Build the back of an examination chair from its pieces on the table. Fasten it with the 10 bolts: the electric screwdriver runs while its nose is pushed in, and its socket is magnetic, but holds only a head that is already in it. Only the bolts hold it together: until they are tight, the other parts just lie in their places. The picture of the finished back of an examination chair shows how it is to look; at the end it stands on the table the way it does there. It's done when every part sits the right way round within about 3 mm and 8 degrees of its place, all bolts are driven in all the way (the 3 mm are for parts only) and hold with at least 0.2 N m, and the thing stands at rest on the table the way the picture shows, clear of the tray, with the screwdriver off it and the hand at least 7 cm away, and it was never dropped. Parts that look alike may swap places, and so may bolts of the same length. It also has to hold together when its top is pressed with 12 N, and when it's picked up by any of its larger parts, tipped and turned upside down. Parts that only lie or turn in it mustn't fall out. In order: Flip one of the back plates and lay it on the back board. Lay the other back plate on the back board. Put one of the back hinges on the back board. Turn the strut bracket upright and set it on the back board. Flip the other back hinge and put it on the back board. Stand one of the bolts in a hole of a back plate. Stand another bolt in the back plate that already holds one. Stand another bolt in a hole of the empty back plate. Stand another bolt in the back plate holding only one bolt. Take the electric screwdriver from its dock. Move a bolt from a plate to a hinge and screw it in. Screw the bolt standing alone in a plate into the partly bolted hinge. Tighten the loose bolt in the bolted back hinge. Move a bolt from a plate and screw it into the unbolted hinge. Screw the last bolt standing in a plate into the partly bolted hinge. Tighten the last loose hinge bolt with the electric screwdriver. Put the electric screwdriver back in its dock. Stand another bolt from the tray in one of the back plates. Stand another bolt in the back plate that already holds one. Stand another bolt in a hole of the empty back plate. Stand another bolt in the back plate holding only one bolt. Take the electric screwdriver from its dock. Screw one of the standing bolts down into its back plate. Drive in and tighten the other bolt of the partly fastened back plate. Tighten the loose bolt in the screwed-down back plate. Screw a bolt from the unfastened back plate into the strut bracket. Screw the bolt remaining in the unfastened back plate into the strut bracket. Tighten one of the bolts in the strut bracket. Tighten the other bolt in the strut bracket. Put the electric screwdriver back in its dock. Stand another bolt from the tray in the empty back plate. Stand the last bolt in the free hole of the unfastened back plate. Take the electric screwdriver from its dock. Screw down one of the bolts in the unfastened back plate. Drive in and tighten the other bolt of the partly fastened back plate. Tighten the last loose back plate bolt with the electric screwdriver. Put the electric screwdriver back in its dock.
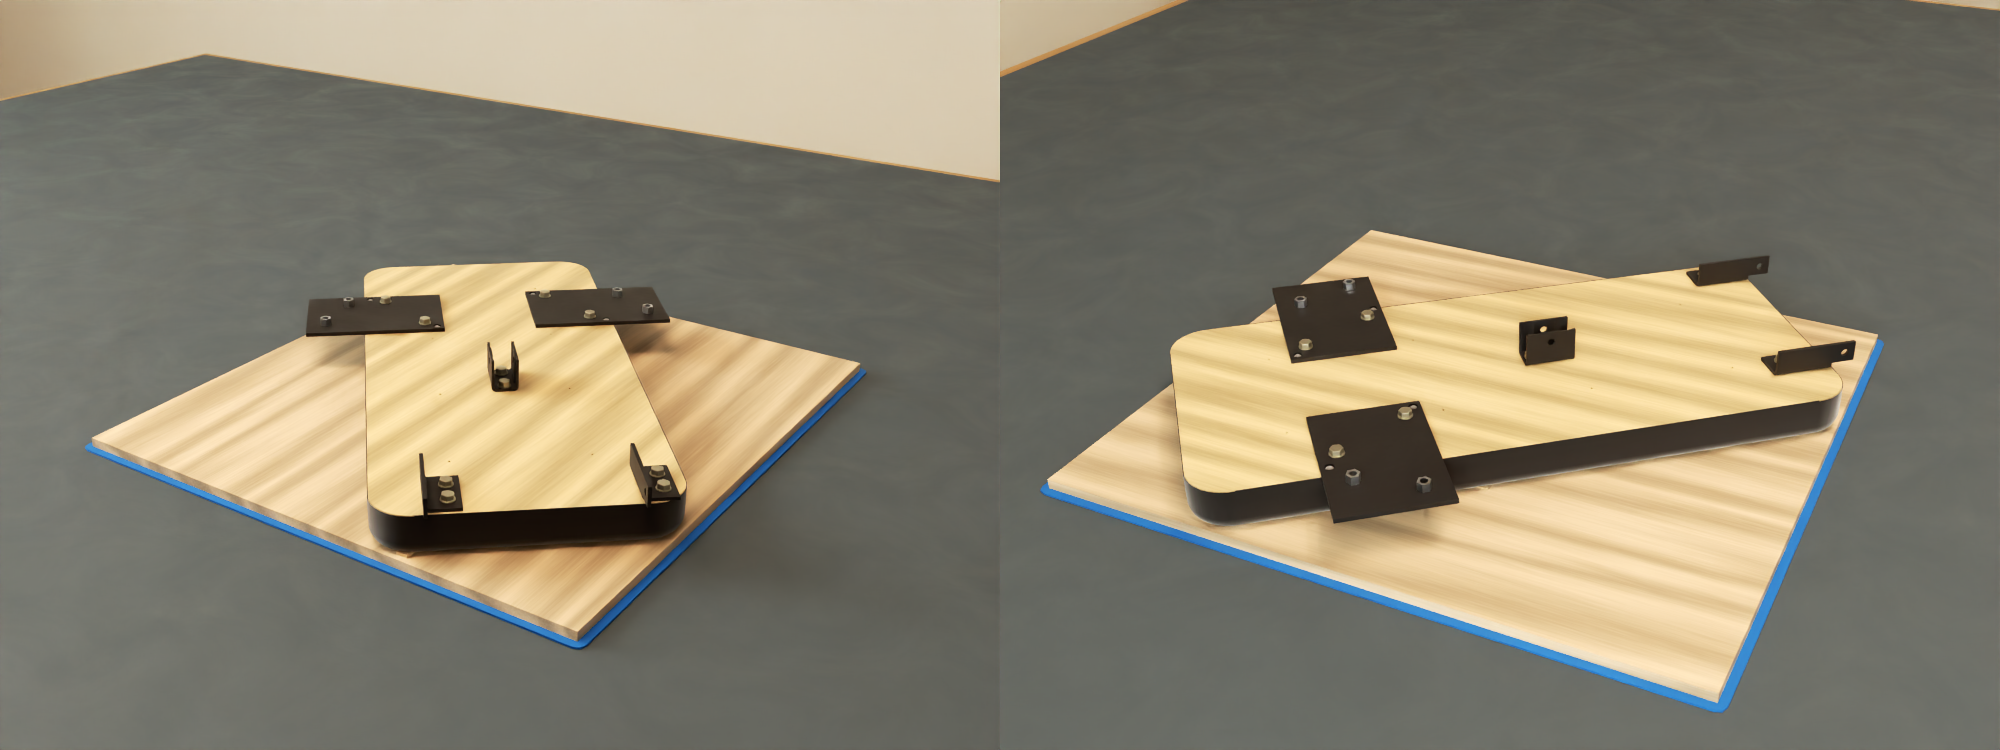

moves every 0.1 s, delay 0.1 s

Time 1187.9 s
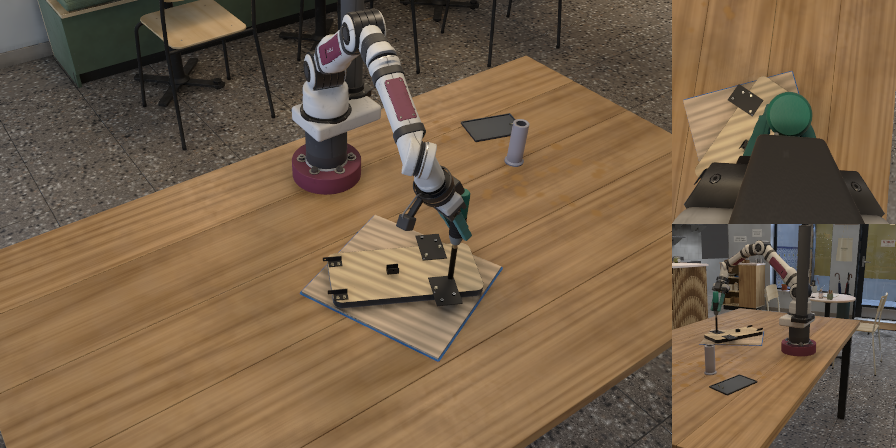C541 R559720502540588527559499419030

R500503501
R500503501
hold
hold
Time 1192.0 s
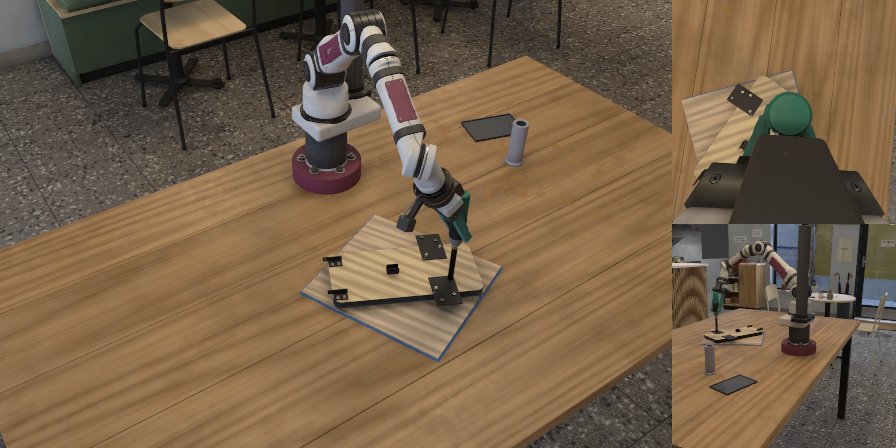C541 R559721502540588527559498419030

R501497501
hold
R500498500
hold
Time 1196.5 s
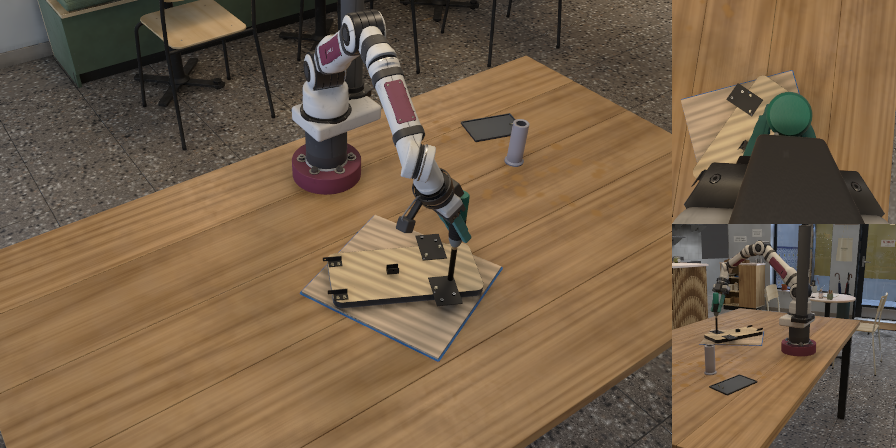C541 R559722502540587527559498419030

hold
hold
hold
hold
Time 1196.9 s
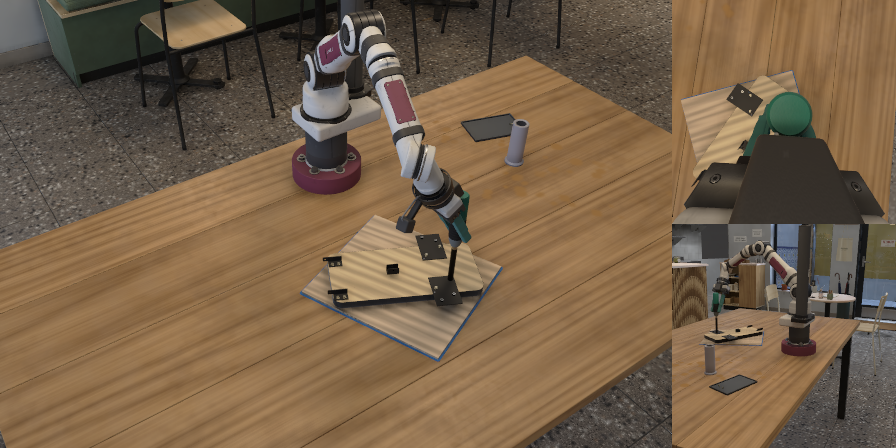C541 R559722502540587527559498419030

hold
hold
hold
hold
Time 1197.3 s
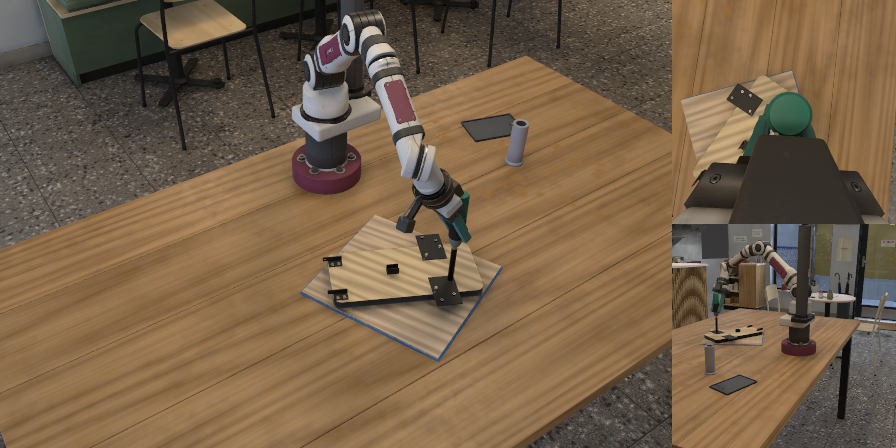C541 R559722502540587527559498419030

hold
hold
hold
hold
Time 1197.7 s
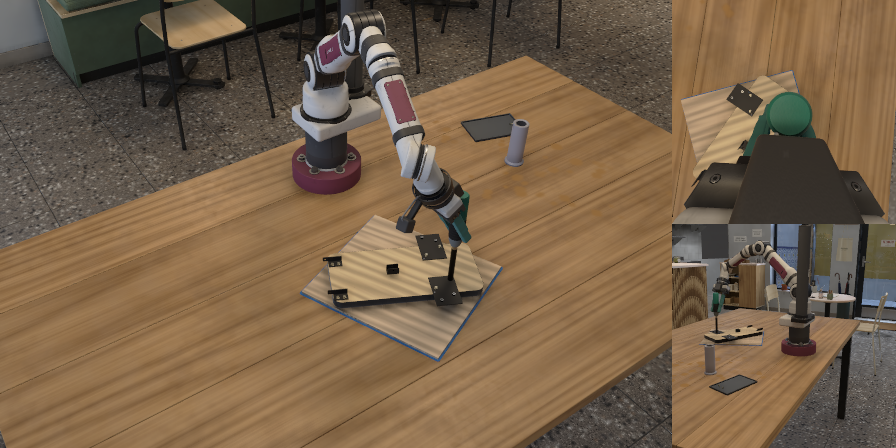C541 R559722502540587527559498419030

hold
hold
hold
hold
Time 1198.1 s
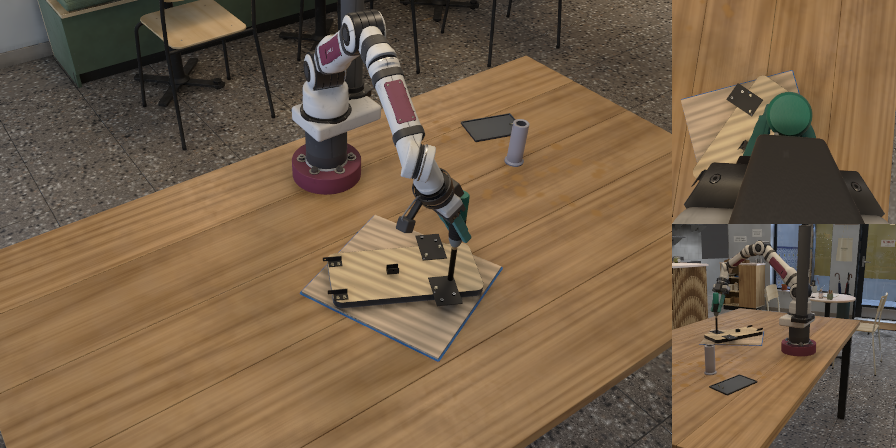C541 R559722502540587527559498419030

hold
hold
hold
hold
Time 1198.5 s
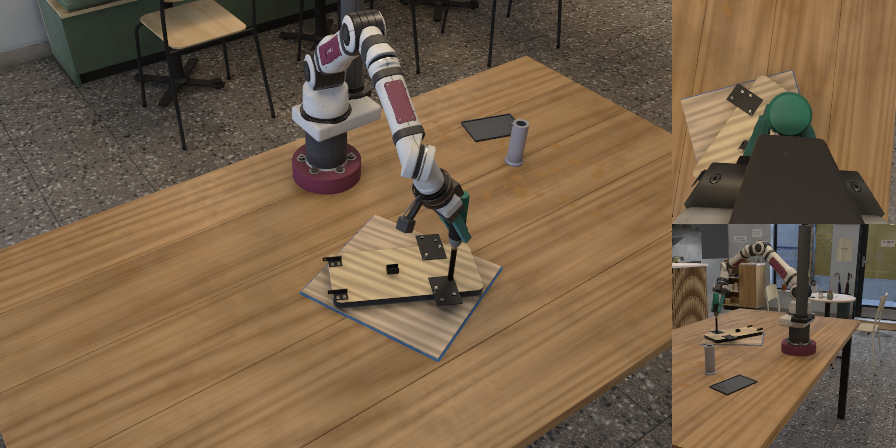C541 R559722502540587527559498419030

hold
hold
hold
hold
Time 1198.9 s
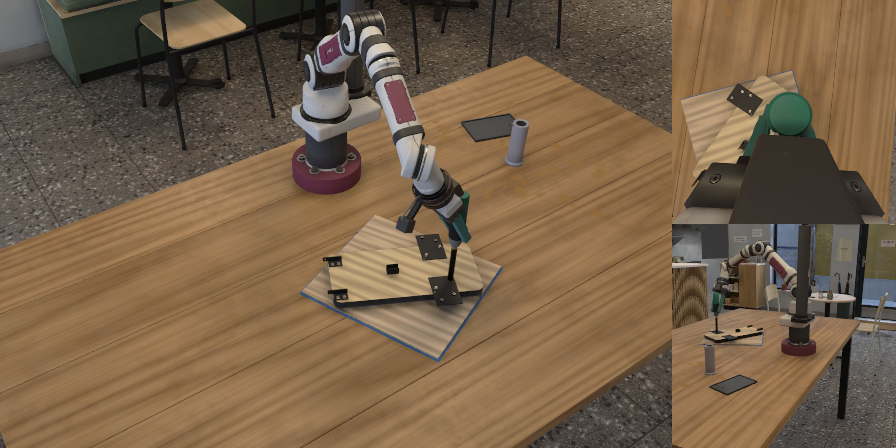C541 R559722502540587527559498419030

hold
hold
hold
hold
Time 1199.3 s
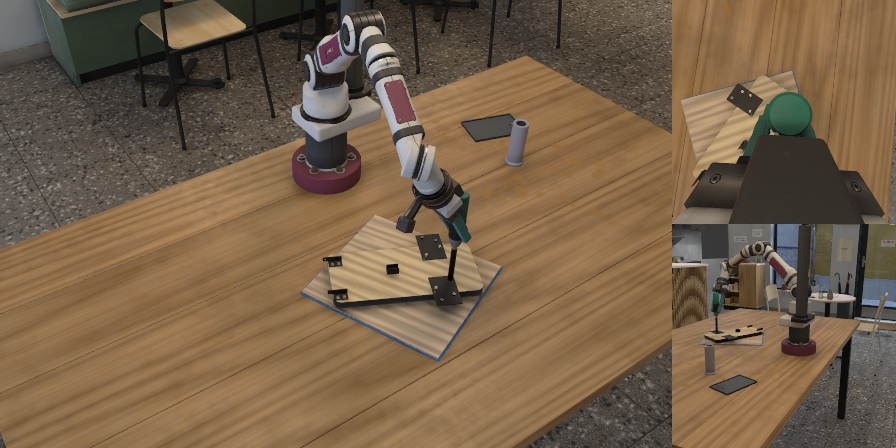C541 R559722502540587527559498419030

hold
hold
hold
hold
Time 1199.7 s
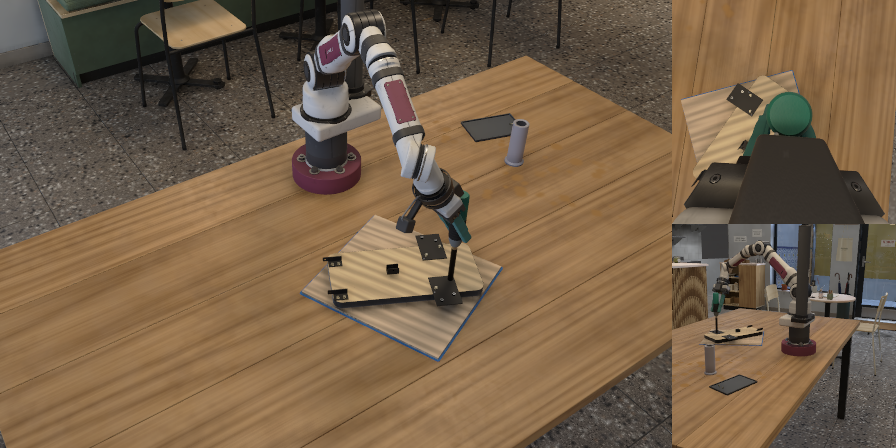C541 R559722502540587527559498419030

hold
hold
hold
hold
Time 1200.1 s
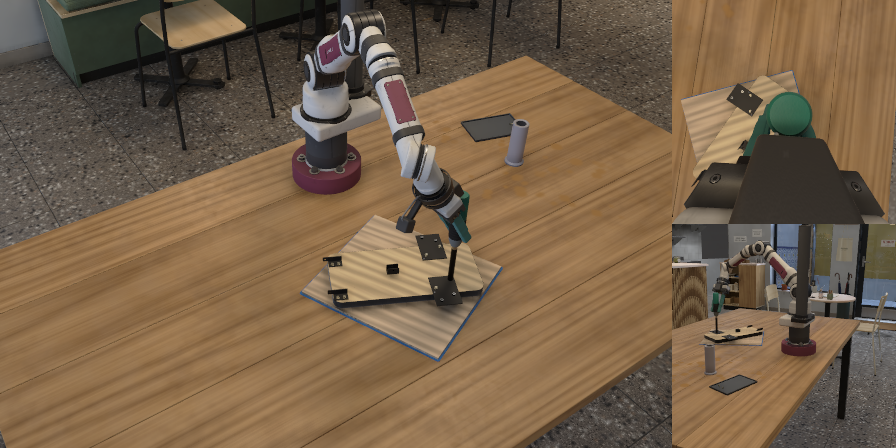C541 R559722502540587527559498419030

hold
hold
hold
hold
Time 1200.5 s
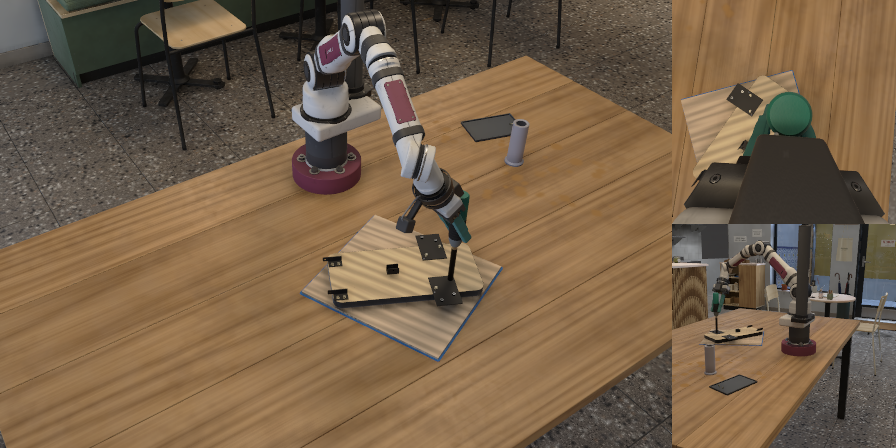C541 R559722502540587527559498419030

hold
R500501501
R499498501
R497495500
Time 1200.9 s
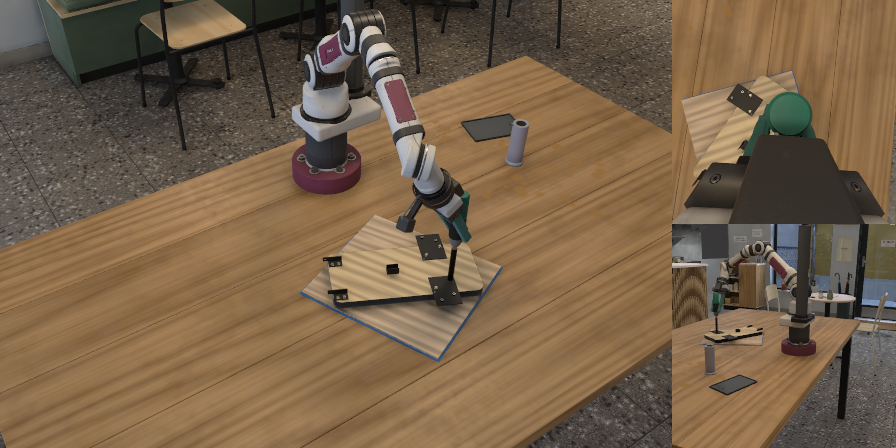C541 R559721502540588527559498419030

R494492497501500500500
R490491492
R487496489
R486499489
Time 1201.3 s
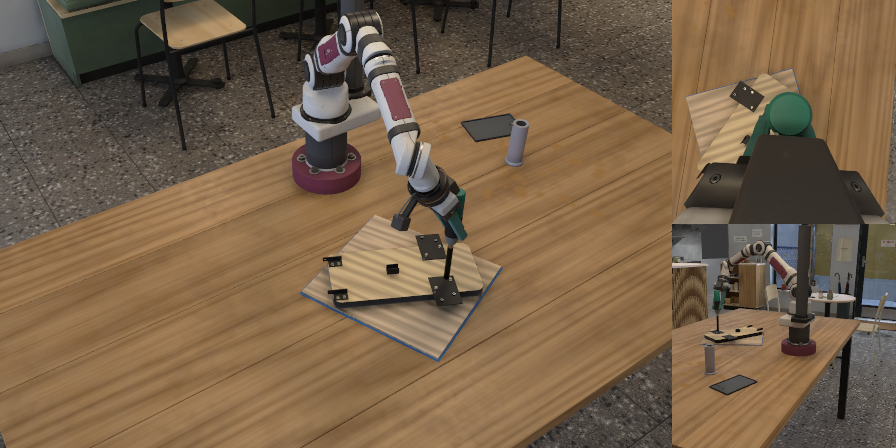C541 R556719500540587528559499419030

R488500490
R491501493
R495502497
R499502498
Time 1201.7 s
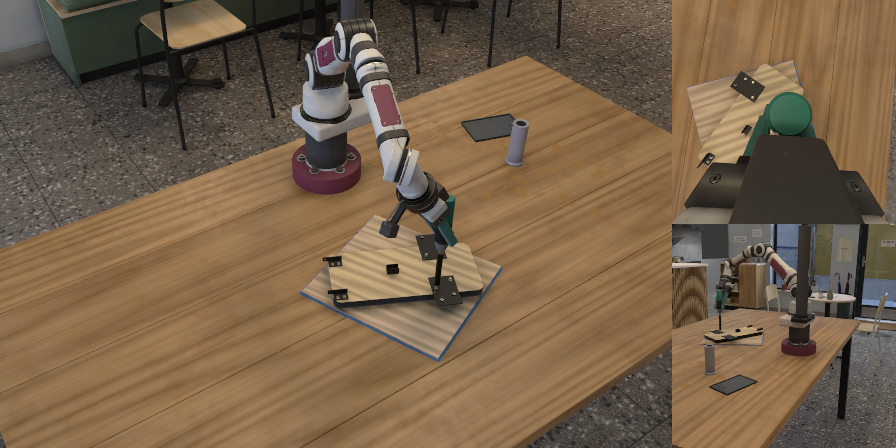C541 R551719496540587528559499419030

R501502499
hold
R499500499
R498500498
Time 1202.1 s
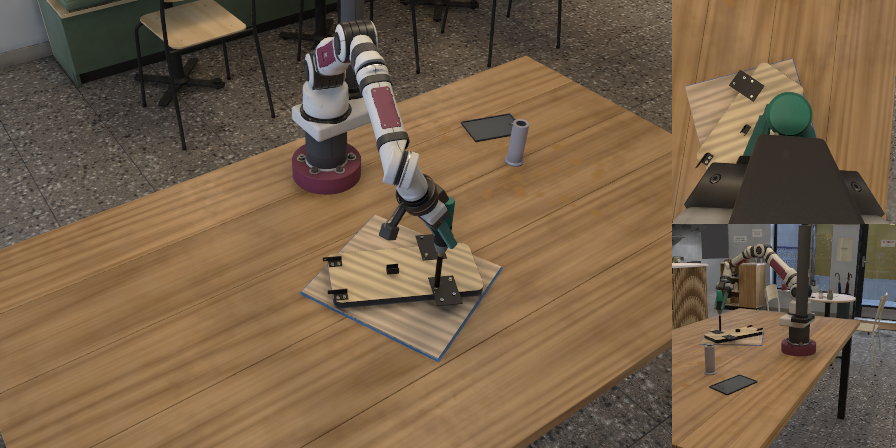C541 R551720496540587528559499419030

R498500499
R498500501
R499500502
R501500502
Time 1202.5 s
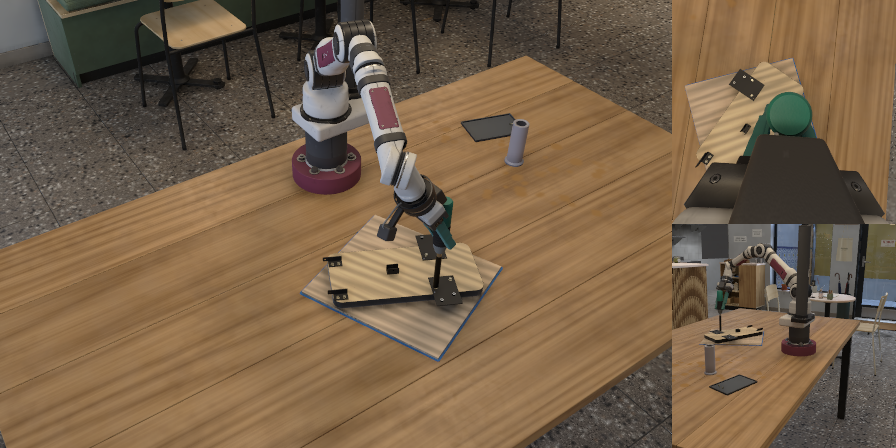C541 R550720495541587528559498419030

R502500501500500500500
R502500500
hold
R500501499
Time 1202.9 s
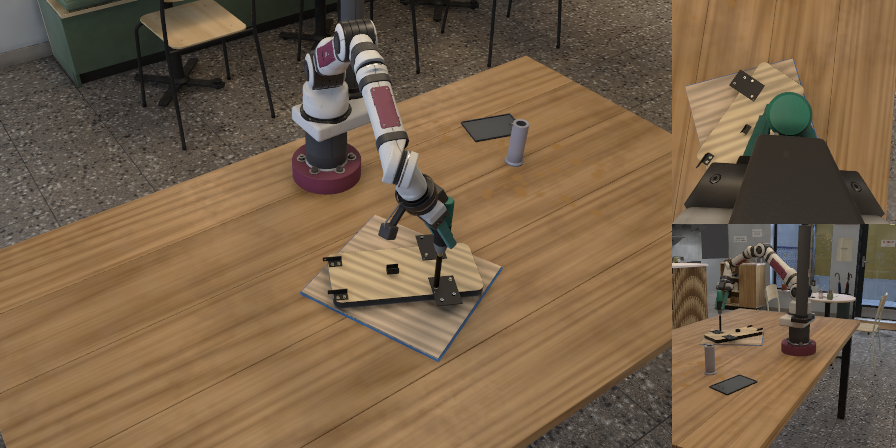C541 R551720496540587528559499419030

R500501498
R499501499
hold
R499501501
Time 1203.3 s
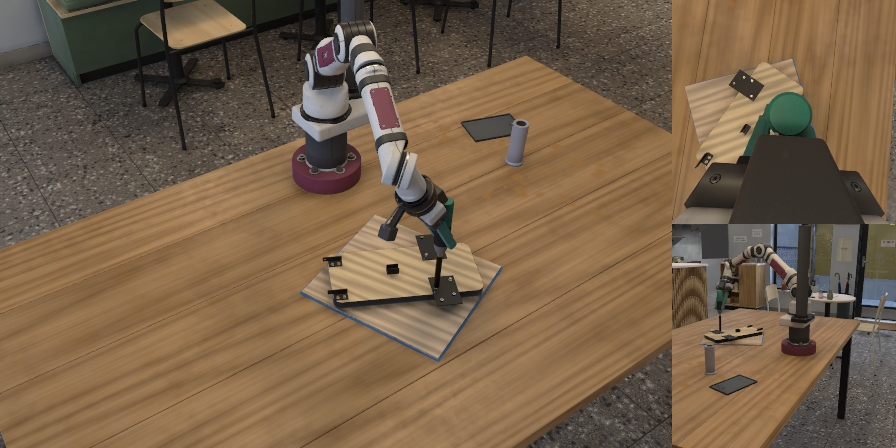C541 R551720495541587528559499419030

hold
hold
hold
hold
